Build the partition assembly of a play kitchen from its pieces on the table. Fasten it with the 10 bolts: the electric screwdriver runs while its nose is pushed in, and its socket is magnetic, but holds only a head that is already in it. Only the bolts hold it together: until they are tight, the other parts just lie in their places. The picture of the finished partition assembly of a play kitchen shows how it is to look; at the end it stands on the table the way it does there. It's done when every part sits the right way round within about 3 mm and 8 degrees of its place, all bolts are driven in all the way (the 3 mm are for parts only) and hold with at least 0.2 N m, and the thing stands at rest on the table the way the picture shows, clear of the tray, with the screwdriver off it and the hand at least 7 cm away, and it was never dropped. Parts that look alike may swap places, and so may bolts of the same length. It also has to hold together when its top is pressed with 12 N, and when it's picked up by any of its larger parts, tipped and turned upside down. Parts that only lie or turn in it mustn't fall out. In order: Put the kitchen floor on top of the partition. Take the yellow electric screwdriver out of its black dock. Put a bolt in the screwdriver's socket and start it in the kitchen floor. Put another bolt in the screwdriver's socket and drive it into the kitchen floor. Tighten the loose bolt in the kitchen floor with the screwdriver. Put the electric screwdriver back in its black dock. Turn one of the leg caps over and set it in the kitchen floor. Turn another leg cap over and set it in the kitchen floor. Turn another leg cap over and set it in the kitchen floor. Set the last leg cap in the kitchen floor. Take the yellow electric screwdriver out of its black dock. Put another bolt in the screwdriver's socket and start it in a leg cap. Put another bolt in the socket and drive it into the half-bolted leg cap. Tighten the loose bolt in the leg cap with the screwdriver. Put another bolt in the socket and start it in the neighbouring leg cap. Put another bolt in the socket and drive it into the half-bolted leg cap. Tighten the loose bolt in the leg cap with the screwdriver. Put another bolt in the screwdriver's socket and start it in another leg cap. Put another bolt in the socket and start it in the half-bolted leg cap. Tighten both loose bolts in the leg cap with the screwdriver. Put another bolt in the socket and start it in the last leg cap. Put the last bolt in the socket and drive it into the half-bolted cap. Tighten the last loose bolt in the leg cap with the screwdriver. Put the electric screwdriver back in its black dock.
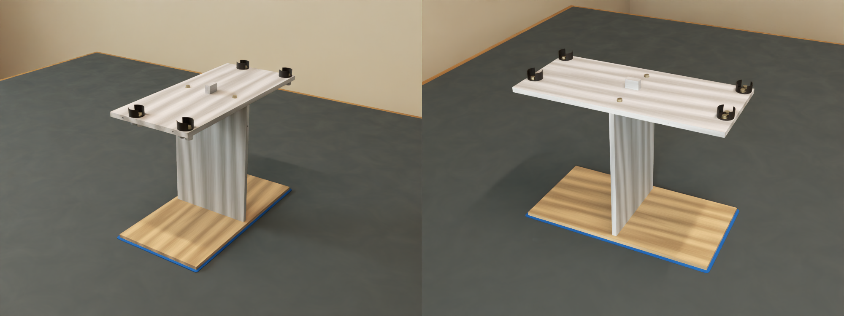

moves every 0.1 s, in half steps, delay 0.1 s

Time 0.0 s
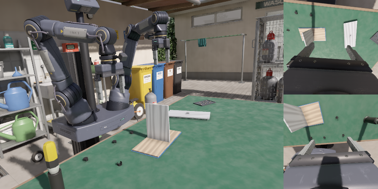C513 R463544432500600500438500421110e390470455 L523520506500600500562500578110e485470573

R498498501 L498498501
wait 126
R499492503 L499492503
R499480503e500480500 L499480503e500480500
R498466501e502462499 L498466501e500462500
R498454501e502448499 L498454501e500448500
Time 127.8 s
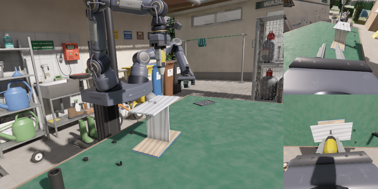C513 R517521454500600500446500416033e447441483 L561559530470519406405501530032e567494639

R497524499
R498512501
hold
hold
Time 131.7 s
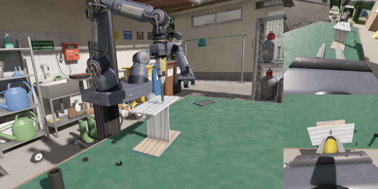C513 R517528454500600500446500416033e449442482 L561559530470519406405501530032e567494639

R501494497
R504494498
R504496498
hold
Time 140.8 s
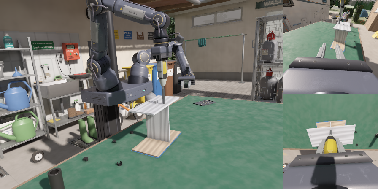C513 R518529453500600500446500416033e450442481 L561560530470519406405500530032e567494639

R462462524
R442472537
R433486542
R435498542
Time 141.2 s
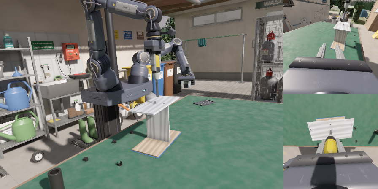C513 R508523459501600500446500416033e439438487 L560559530470519406405501530032e567494640

R452510530
R474518515
R489522505
R496520502
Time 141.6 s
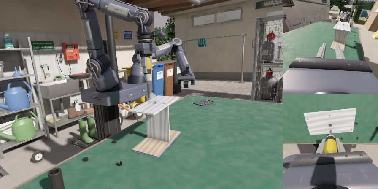C513 R502527464500600500446500416033e434437489 L561559530470519406405501530032e567494639

R496510502
R496502502
hold
hold
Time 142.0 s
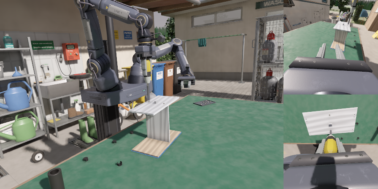C513 R501529464500600500446500416033e435437488 L561559530470519406405501530032e567494639

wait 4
R498500501
R497504499
R497504499
R498502501
R498502501500484500500
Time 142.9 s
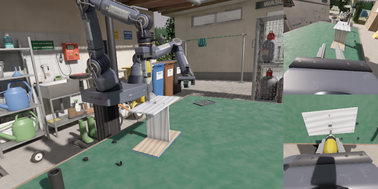C513 R501530463500600500446500416033e435437488 L561559530470519406405501530032e567494639

R498500501500464500500
R497500499500442500500
R496500500500426500500
R494498500500416500500
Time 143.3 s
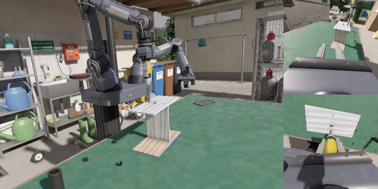C513 R501531463500600501482501402033e435437487 L561559530470519406405501530032e567494639

R494498502498414501500
R495498504498416501500
R498498505498414501500
R499498503501422502500
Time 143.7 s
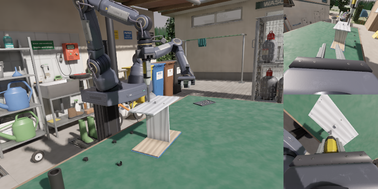C513 R501531464501600500543499410033e433438486 L561559530470519406405501530032e567494639

R500498500501438502500
R498498501500484500500
R496498500500534500500
R496498500500576500500
